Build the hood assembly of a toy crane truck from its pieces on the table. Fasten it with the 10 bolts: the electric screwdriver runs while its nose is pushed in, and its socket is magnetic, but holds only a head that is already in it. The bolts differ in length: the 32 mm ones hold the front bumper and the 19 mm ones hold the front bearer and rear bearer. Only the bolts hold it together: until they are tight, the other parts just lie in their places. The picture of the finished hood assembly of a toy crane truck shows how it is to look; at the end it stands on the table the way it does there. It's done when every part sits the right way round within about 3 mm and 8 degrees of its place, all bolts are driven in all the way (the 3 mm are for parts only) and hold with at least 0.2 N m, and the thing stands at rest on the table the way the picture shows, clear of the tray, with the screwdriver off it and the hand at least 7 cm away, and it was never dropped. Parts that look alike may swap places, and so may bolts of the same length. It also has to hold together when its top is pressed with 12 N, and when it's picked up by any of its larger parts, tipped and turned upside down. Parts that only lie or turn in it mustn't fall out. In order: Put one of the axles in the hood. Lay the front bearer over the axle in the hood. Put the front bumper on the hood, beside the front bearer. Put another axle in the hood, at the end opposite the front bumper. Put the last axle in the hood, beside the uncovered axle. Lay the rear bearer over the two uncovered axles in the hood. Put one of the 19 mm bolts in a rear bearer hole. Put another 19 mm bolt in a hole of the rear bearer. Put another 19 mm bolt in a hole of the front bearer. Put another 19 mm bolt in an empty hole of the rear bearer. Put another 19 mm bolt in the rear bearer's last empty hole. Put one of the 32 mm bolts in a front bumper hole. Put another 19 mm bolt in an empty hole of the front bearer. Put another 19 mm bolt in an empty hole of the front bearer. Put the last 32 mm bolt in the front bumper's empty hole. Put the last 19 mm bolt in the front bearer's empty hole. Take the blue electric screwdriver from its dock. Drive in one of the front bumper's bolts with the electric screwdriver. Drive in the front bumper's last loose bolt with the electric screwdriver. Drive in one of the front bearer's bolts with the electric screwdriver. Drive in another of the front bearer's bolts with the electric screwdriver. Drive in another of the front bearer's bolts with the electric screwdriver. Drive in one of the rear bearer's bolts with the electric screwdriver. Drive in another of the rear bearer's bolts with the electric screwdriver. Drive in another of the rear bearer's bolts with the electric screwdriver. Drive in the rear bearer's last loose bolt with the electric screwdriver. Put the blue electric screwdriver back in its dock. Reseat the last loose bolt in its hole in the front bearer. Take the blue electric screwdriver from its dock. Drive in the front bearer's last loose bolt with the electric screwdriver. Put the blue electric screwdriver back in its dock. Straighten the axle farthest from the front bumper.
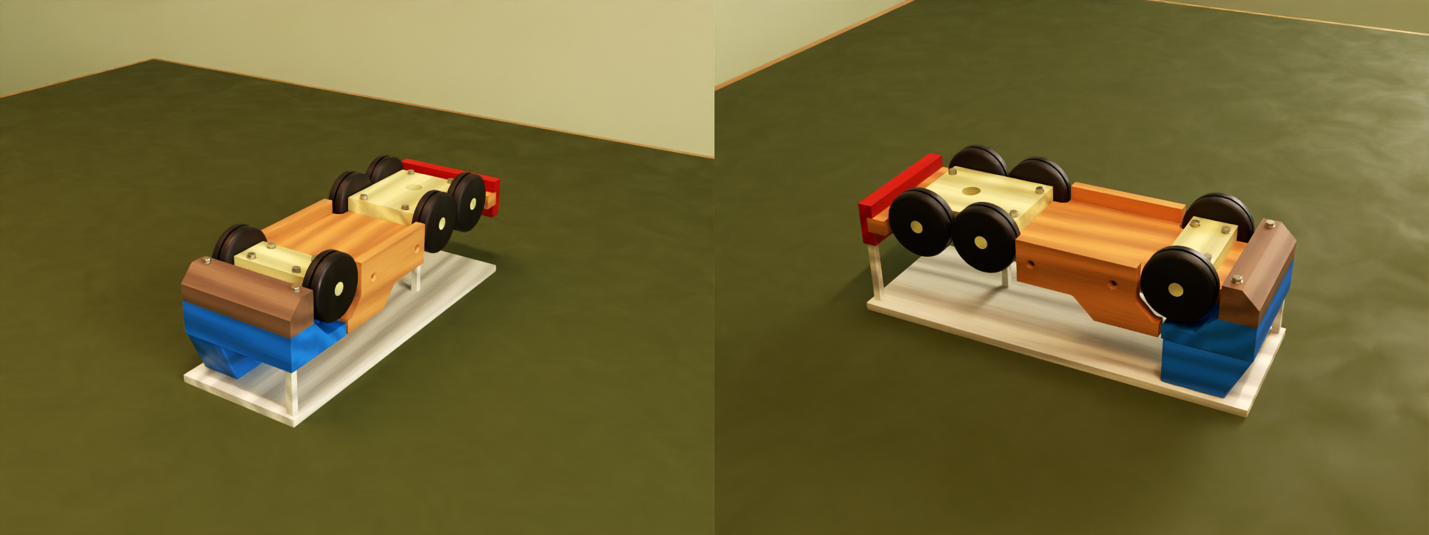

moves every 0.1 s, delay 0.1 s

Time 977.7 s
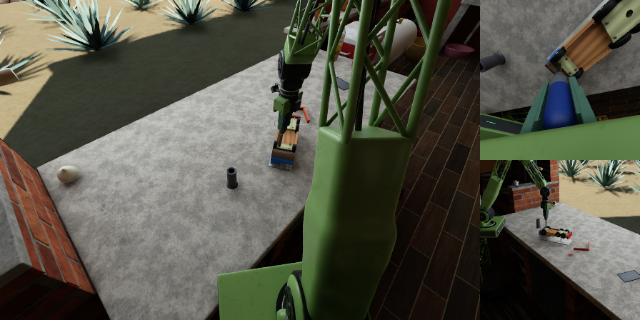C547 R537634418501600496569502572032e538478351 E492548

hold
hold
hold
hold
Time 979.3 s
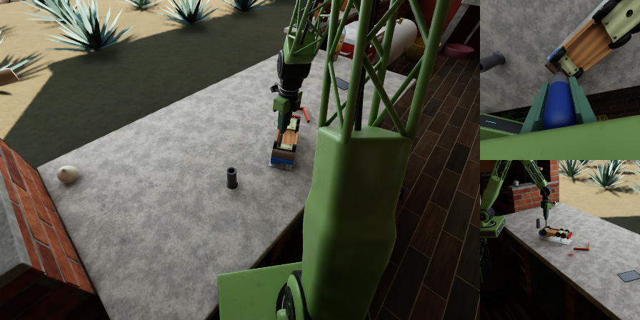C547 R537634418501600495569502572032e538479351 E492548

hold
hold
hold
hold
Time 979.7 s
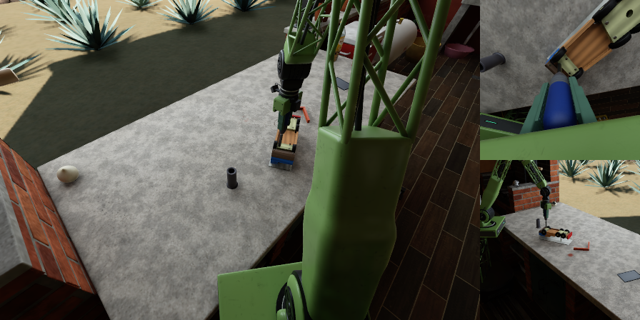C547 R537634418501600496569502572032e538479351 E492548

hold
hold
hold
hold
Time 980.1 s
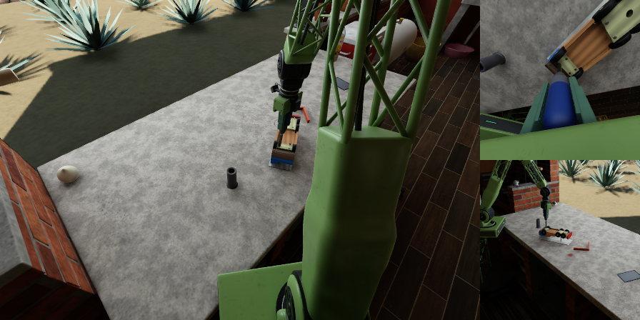C547 R537634418501600496569502572032e538479351 E492548

hold
hold
hold
hold
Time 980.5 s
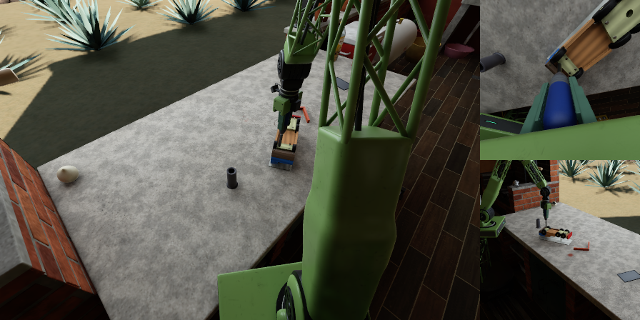C547 R537634418501600495569502572032e538479351 E492548

hold
hold
hold
hold
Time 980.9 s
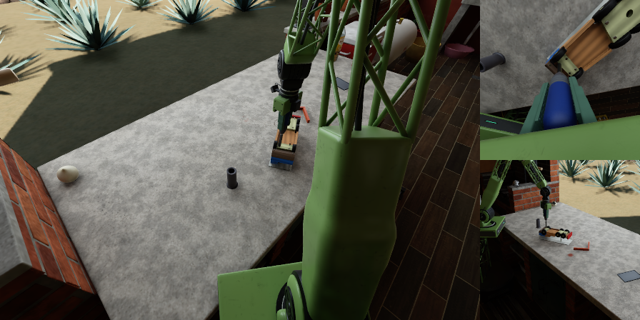C547 R537634418501600496569502572032e538479351 E492548

hold
hold
hold
hold
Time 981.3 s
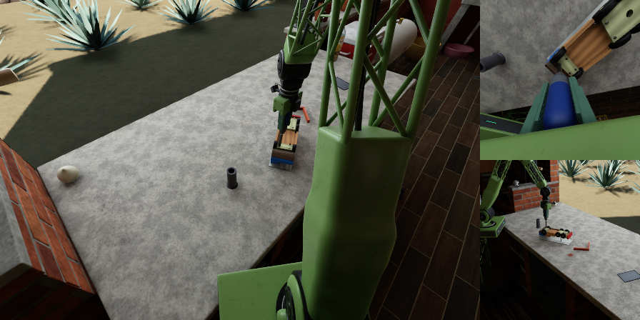C547 R537634418501600495569502572032e538479351 E492548

hold
hold
hold
hold
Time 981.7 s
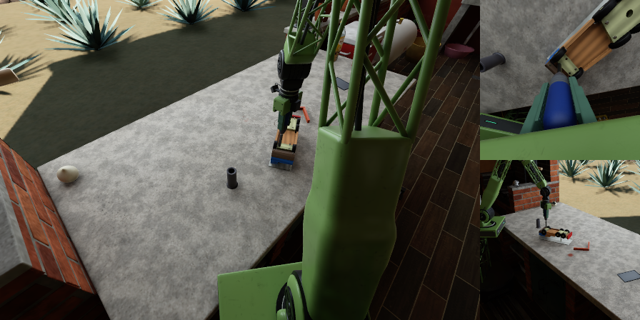C547 R537634418501600496569502572032e538479351 E492548

hold
hold
hold
hold
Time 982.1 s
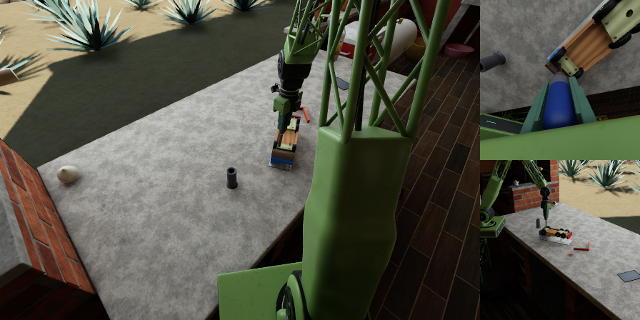C547 R537634418501600496569502572032e538479351 E492548

hold
hold
hold
hold
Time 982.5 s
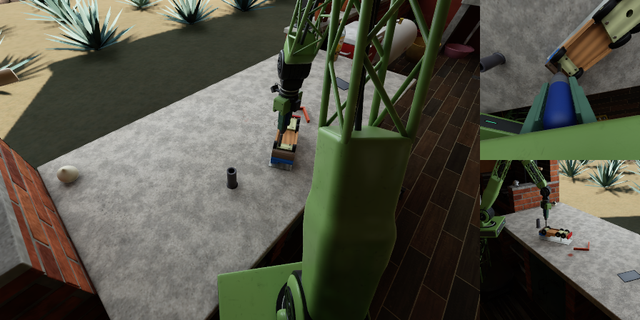C547 R537634418501600495569502572032e538479351 E492548

hold
hold
hold
hold
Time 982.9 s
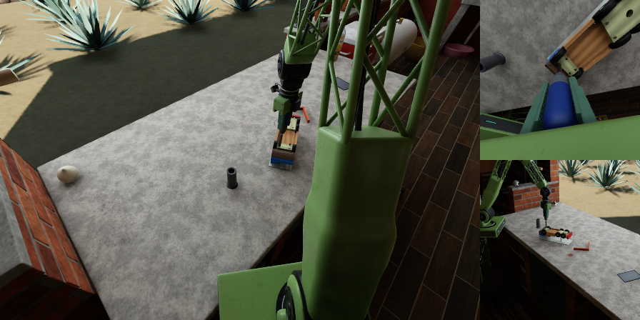C547 R537634418501600496569502572032e538479351 E492548

hold
hold
hold
hold
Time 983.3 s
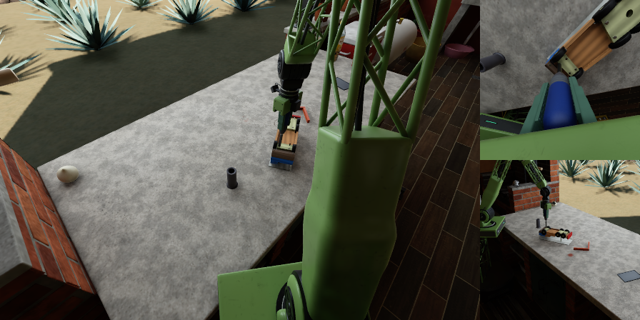C547 R537634418501600496569502572032e538479351 E492548

hold
hold
hold
hold
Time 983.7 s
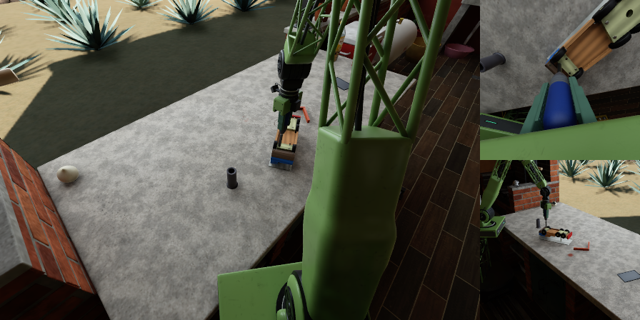C547 R537634418501600496569502572032e538479351 E492548

hold
hold
hold
hold
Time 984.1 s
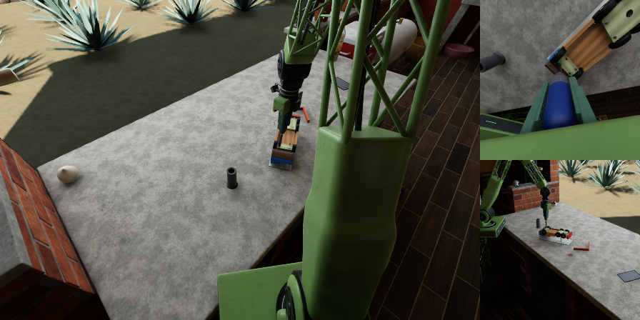C547 R537634418501600496569502572032e538479351 E492548

hold
hold
hold
hold
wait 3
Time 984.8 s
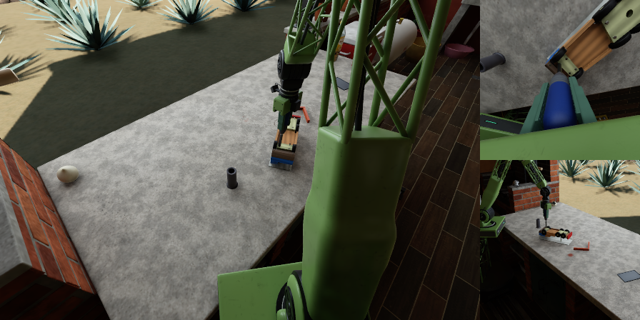C547 R537634418501600496569502572032e538479351 E492548

hold
hold
hold
hold
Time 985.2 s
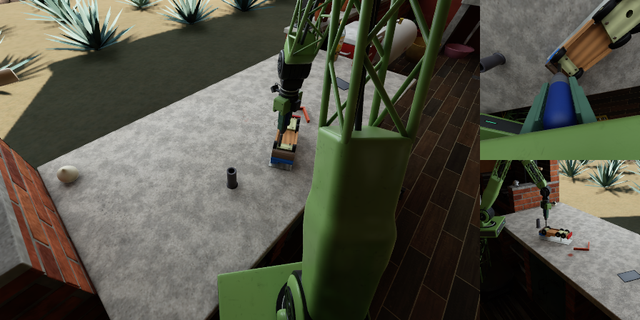C547 R537634418501600496569502572032e538479351 E492548

hold
hold
hold
hold
